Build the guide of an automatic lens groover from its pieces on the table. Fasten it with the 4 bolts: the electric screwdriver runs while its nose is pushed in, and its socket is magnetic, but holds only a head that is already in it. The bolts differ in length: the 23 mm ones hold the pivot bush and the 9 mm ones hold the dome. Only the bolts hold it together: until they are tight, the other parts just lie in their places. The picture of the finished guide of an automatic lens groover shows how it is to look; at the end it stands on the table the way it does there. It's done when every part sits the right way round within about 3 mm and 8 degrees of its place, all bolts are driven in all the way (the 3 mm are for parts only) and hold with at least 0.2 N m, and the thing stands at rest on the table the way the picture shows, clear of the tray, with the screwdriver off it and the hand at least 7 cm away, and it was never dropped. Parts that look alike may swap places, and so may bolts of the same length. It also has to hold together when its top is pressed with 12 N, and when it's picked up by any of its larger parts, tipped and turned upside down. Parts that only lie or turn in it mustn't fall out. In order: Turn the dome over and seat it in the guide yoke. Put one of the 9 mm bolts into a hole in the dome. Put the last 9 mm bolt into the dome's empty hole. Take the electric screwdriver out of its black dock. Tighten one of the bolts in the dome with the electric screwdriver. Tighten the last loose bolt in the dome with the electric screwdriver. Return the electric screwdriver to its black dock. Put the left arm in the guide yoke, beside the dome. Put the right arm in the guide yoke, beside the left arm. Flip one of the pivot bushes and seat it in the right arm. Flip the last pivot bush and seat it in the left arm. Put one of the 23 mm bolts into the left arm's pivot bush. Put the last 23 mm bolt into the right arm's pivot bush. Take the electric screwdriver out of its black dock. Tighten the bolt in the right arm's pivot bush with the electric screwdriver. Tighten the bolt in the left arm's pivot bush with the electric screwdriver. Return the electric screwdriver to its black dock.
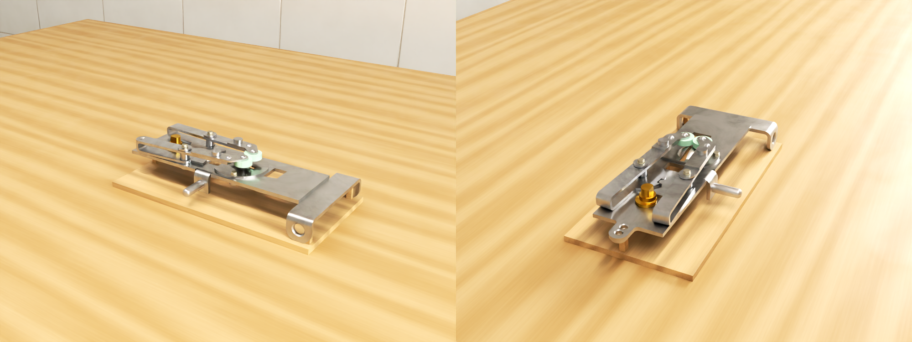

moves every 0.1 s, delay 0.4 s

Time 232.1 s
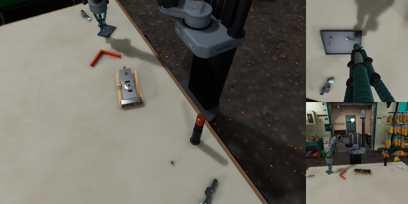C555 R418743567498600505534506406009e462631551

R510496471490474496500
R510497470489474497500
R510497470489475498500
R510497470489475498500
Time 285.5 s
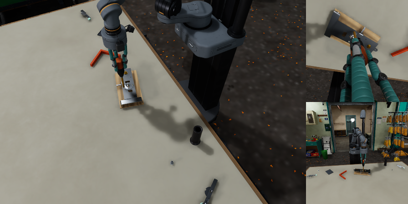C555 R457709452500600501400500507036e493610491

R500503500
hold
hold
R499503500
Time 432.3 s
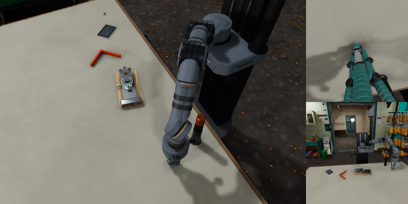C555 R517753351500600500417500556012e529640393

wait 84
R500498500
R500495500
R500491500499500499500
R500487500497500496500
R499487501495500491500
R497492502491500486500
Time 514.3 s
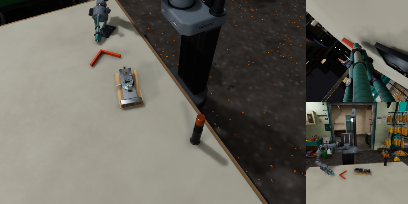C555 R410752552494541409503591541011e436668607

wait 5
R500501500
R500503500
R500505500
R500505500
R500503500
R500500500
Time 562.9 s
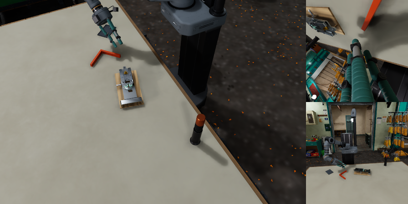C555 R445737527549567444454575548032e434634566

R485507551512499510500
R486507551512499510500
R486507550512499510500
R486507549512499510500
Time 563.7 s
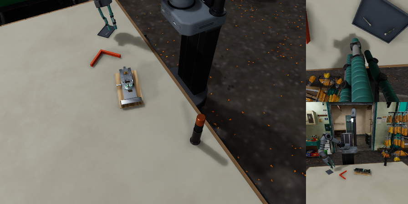C555 R434742569527592470436540565036e444624582

R500500501501500501500
R500500500
hold
hold
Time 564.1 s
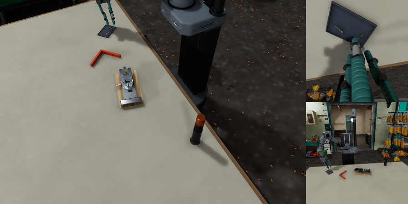C555 R429744585517597483432524569036e446623586

hold
hold
hold
hold
hold
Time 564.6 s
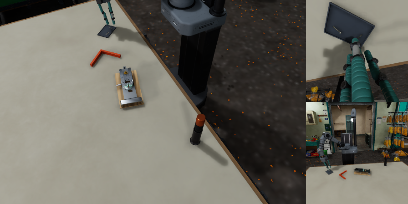C555 R429744586516597484431522569036e446622586

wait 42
R500500500500500500497
R500502499
R500504497500500500490
R500507495
R500509495500499500490
R500511495
R499512495500499500500
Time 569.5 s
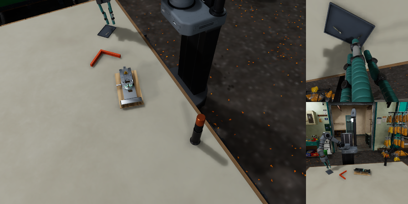C555 R429745585516597484431522569033e446622586

R499511496
R500509498
R500507499
R500504500500500500503
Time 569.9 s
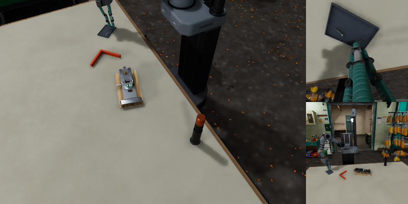C555 R429748583516597484431523569016e444625585

hold
R500501500
R500501500500500500496
R500500500
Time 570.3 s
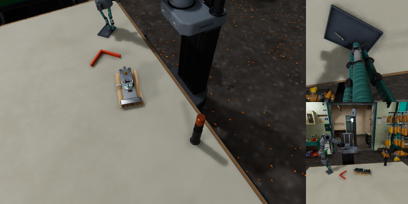C555 R429753582517597484430523568016e441628585

hold
hold
hold
hold
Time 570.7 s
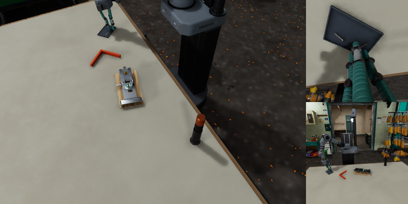C555 R429753582517597484430523568019e441628585

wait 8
R500502500
R500504500
R500504500
R500500500
hold
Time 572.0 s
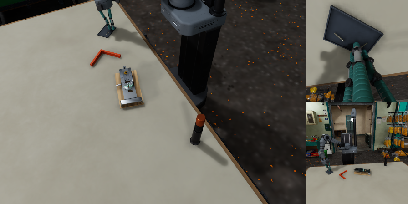C555 R429753582517597484430523568015e441628585

hold
hold
hold
hold
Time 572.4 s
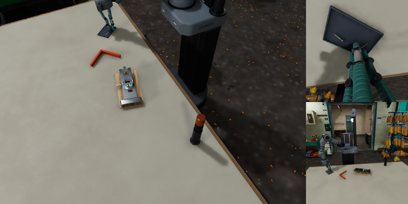C555 R429754582516597484430523568015e441629585

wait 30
R500501500500500500485
hold
hold
hold
hold
hold
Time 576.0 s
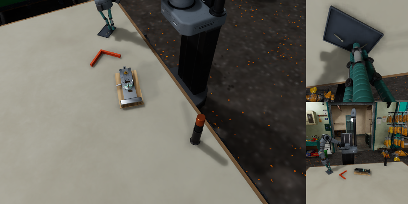C555 R429754582517597484430523568010e441629585

hold
hold
hold
hold
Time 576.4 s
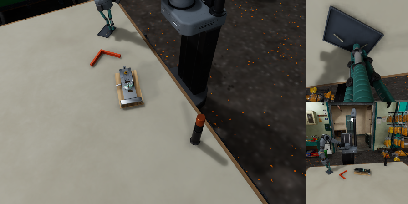C555 R429754582517597484430523568009e441629585

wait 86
R500499500
R500495500
R501489499500499500500
R502481495500496499500
R505478488501492498500
R508481479502485496500
R512488472502480494500
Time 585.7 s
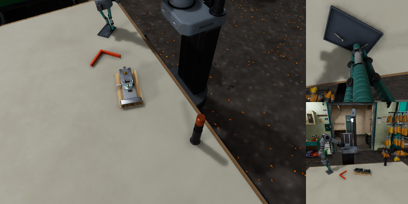C555 R429753582517597484430523568009e441628585

R514494467501476492500
R515498465501475491500
R515499464500474491500
R516499465499474491500
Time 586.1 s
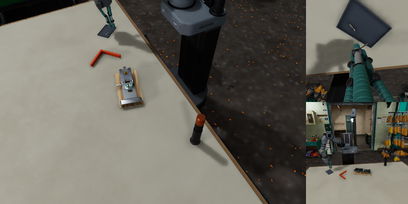C555 R431744575522597489421524556009e444622578

R515498469500475491500
R515497473502475492500
R514497476503474493500
R514497478504474493500
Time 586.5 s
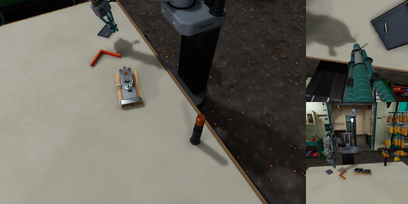C555 R438743560536593501409535523009e441623561

R514496480504475492500
R514496481504475491500
R513496481504475491500
R510495481505475492500
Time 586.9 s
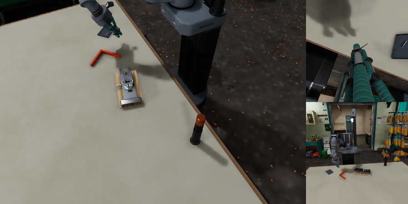C555 R445742549543588520412546488009e441625543

R507495481506475494500
R506495481506475495500
R504495481507475495500
R503495481508475495500
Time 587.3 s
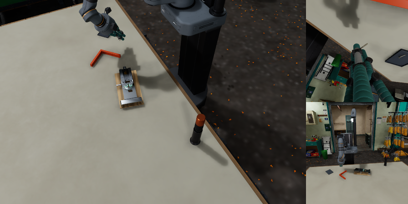C555 R451740540542581542429558460009e444628524

R503495481509475494500
R503494480509475494500
R503494477509475495500
R502494474508475497500
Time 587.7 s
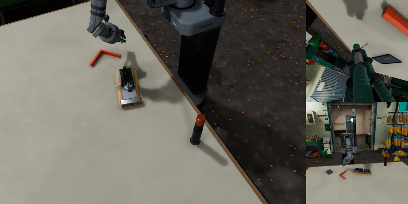C555 R453738533530574561449566445009e452631505

R501493471508475499500
R500493469508475500500
R500493468510475499500
R502493467512475499500
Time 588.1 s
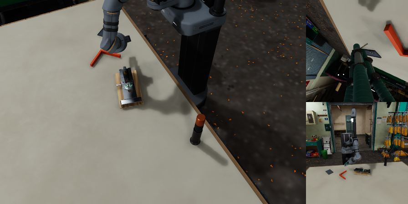C555 R454735523506561579481578441009e463636487

R505494463511476500500
R508494460509475501500
R512494457508475502500
R514494454507475503500
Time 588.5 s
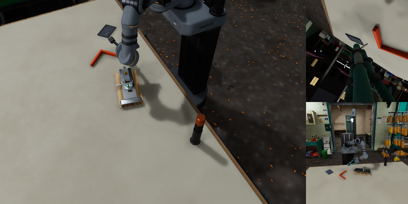C555 R455732509476550583504586449009e479640472

R515495452508475505500
R514497456510477506500
R512502463510481506500
R509509473508487504500
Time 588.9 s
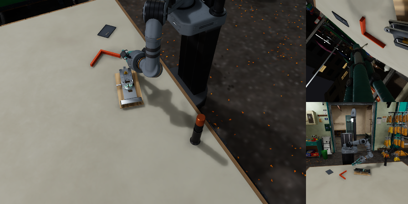C555 R459729491445538574518592466009e500646461

R505517485504493502500
R502520494502497501500
R501516499
R501510500
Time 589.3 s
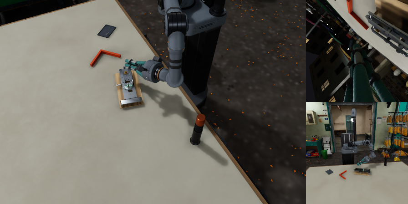C555 R464728475423525559519597483009e520655453

R500505500
hold
hold
hold
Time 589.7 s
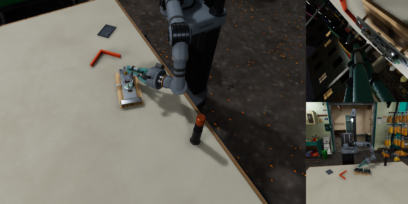C555 R466736471419520555517598489009e524666451

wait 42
R501501499
R501502498
hold
hold
R500500500
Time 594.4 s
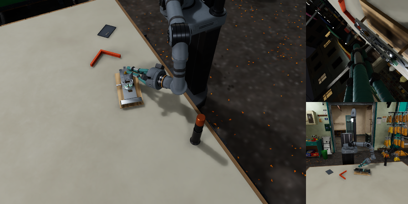C555 R466737471419521555517598489009e524666451

hold
hold
hold
hold
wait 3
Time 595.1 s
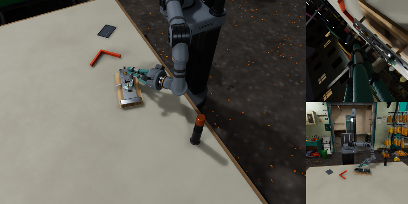C555 R466737470419521555517598489009e524667451

R500502500
R500503500
R500504500
hold
R500500500
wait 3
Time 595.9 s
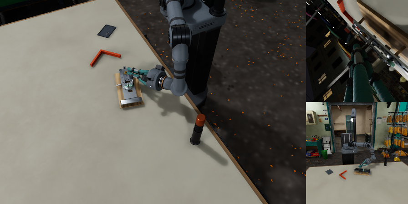C555 R466738470419521555517598489009e524668451

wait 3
R501500500501500501500
R501501500502500503500
R501501499503500505500
R501502499504500506500
